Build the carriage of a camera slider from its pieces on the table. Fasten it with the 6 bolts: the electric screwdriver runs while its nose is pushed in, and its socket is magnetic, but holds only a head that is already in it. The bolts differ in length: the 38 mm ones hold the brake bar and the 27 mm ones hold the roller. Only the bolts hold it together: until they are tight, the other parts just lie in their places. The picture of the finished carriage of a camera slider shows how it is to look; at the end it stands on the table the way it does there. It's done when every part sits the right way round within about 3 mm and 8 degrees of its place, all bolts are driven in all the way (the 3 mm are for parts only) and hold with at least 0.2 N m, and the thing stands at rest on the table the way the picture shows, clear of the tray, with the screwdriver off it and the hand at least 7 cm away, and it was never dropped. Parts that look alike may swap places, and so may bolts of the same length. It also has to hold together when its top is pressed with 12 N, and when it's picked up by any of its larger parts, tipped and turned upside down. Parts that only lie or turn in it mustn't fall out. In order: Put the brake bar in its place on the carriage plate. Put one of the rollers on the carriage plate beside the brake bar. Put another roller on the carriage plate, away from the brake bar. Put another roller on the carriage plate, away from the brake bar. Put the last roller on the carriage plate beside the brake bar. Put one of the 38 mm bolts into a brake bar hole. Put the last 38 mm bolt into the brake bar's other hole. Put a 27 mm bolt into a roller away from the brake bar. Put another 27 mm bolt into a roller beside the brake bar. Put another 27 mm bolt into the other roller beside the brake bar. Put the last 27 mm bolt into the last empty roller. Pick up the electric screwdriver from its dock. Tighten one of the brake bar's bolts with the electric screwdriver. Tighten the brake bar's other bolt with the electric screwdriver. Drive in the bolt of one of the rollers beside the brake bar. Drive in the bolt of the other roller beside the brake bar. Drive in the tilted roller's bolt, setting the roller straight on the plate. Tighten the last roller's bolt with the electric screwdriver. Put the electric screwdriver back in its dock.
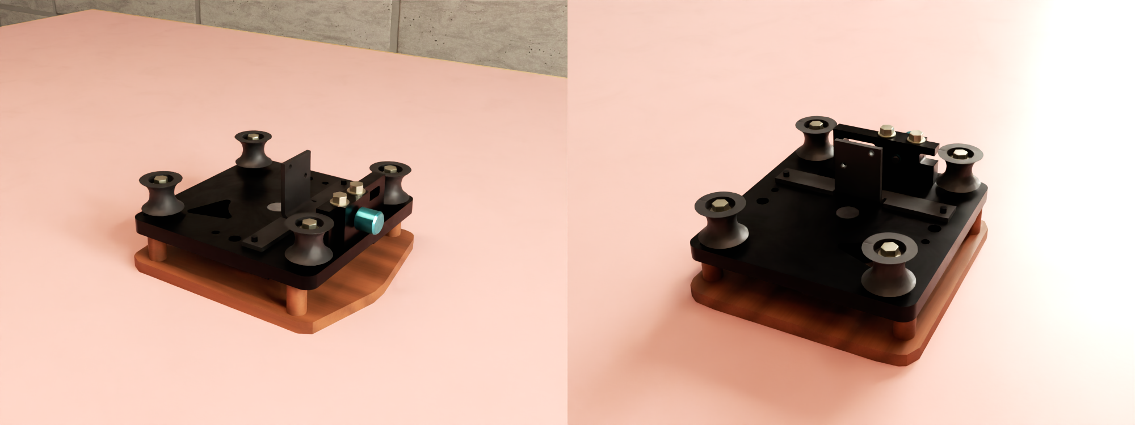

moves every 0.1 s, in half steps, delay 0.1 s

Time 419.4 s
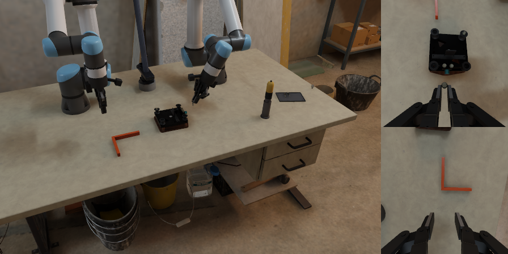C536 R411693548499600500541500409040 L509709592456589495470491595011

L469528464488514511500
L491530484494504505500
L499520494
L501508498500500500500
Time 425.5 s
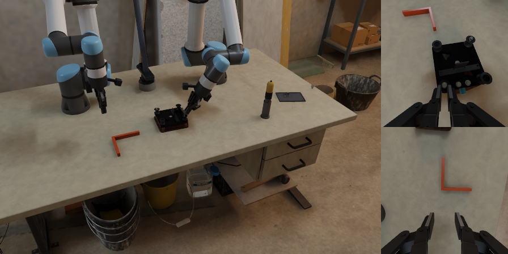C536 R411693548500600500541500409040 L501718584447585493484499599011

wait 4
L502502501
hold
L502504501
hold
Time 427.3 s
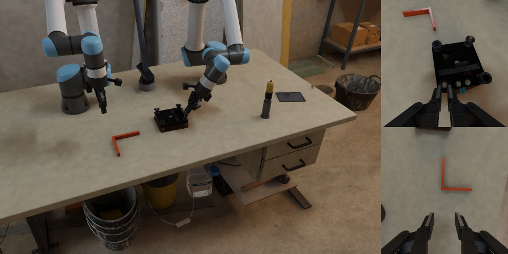C536 R411693548500600500541500409040 L502718584447584492484499599011

L500500500
L500498500
L501496498
L503498499
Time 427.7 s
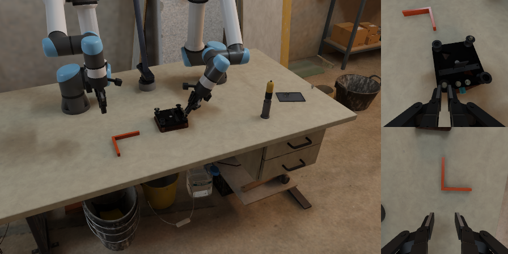C536 R411693548500600500541500409040 L502718584448585493484499599011

L502502501
L500504500
hold
L500502500
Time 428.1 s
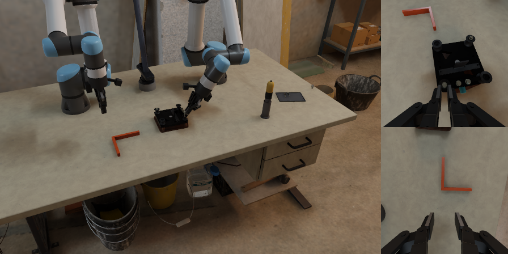C536 R411693548500600500541500409040 L502718584447585493484499599011

hold
hold
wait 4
L500502500
L500506500
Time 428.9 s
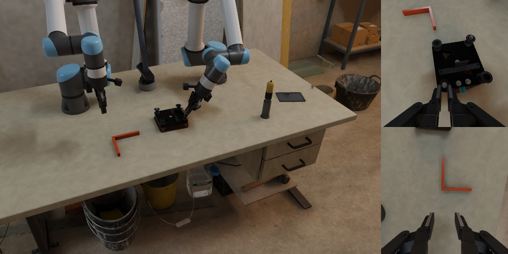C536 R411693548500600500541500409040 L502718584447585493484499599011

L500508500
L498508499
L498508499
L500508500
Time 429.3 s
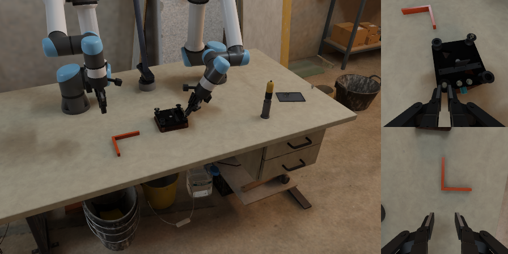C536 R411693548500600500541500409040 L502720584447585493484499599011

hold
hold
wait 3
L500500500500500500514
L500500500500500500506
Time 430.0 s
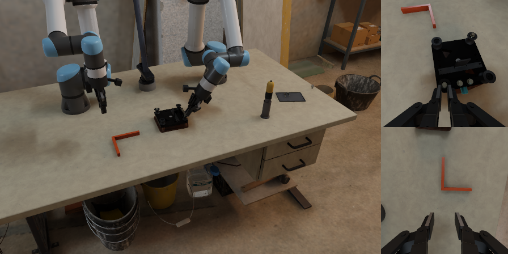C536 R411693548500600500541500409040 L502721584447585493484499599011

hold
hold
hold
hold
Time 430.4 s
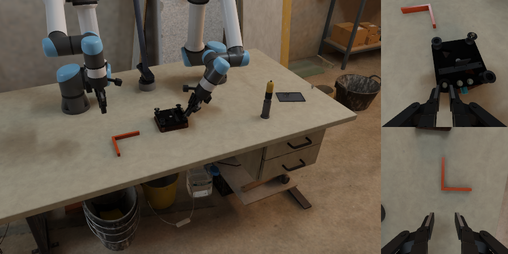C536 R411693548500600500541500409040 L502721584447585493484499599017

hold
hold
hold
hold
